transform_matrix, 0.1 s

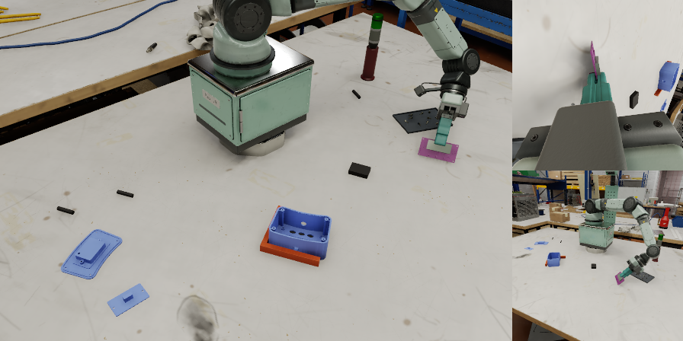R 379 348 39, 35 -62 -70, 34 -61 71, 2. Camera 875 -688 816, -59 48 -65, 63 78 0
matrix: 0.874 0.340 0.346 0.379 0.485 -0.612 -0.625 0.348 0.000 0.714 -0.700 0.039; gripper: 0.002

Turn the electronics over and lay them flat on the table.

matrix: 0.874 0.345 0.342 0.380 0.485 -0.616 -0.621 0.346 -0.004 0.709 -0.706 0.048; gripper: 0.003
